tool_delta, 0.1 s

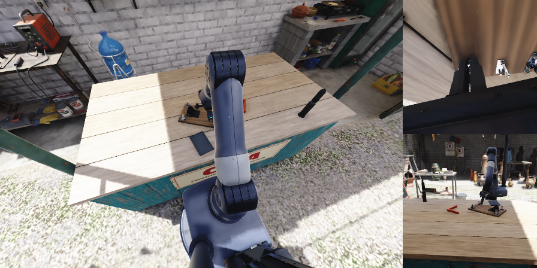R 89 675 563, 29 96 -1, 2 0 100, 6. Base. Camera 1469, 0 82 57, 100 0 0

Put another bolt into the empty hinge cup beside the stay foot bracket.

R501501501500500500494 B500500500
